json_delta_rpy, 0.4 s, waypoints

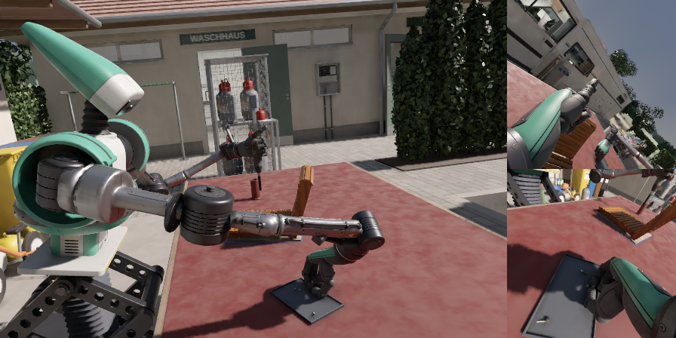R 558 -225 -3, -30 -8 -95, -27 96 0, 0, tips 18 38 104, 19 55 106, 7 44 72, -10 41 64, -21 39 58. L 529 288 282, 0 -100 5, -99 0 -16, 0, tips 65 -96 79, 21 -40 74, 5 -41 76, -11 -35 72, -28 -43 75. Base. Camera 361 -936 481, 11 97 -22, 99 -14 -9

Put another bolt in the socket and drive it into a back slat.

{"right": {"position": {"x": 0.7, "y": -0.8, "z": -1.2}, "thumb": {"thumb_x": 0.3, "thumb_y": 4.5, "thumb_z": -1.3}, "index": {"index_x": 0.3, "index_y": -3.9, "index_z": -1.0}, "middle": {"middle_x": 0.0, "middle_y": 0.0, "middle_z": -3.9}, "ring": {"ring_x": 0.0, "ring_y": 0.0, "ring_z": -3.7}, "little": {"little_x": 0.8, "little_y": -0.1, "little_z": -3.1}}, "left": {"position": {"x": -0.1, "y": -0.2, "z": 0.3}, "rotation": {"roll": 0.7, "pitch": 0.1, "yaw": -0.5}, "thumb": {"thumb_x": -0.5, "thumb_y": -0.2, "thumb_z": -0.2}, "index": {"index_x": 0.0, "index_y": -0.4, "index_z": -3.4}, "middle": {"middle_x": 0.0, "middle_y": -0.1, "middle_z": -3.0}, "ring": {"ring_x": -0.3, "ring_y": -1.9, "ring_z": -2.5}, "little": {"little_x": -0.1, "little_y": 0.2, "little_z": -1.3}}, "base": {"forward": 0.1, "left": 0.1, "turn_left": 0.0}}
